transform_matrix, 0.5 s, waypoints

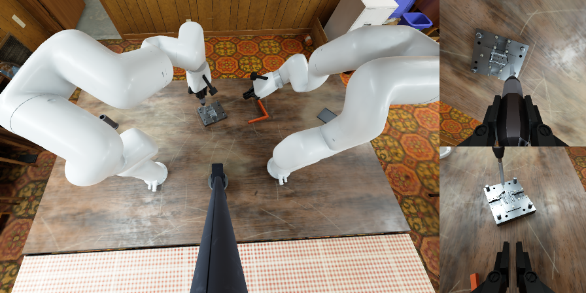R 431 -182 150, 0 77 -64, 100 0 0, 8. L 399 61 219, 1 0 -100, -64 77 0, 29. Camera -104 -3 782, 36 -2 -93, -5 -100 0
right matrix: 0.002 1.000 0.003 0.431 0.643 -0.004 0.766 -0.182 0.766 0.000 -0.643 0.150; gripper: 0.008
left matrix: -0.767 -0.642 0.006 0.399 -0.642 0.767 0.003 0.061 -0.006 -0.001 -1.000 0.219; gripper: 0.029

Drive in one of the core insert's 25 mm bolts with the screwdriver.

right matrix: 0.002 1.000 0.003 0.430 0.640 -0.003 0.768 -0.183 0.768 0.000 -0.640 0.150; gripper: 0.009
left matrix: -0.762 -0.647 0.000 0.399 -0.647 0.762 -0.001 0.063 0.001 -0.001 -1.000 0.211; gripper: 0.000
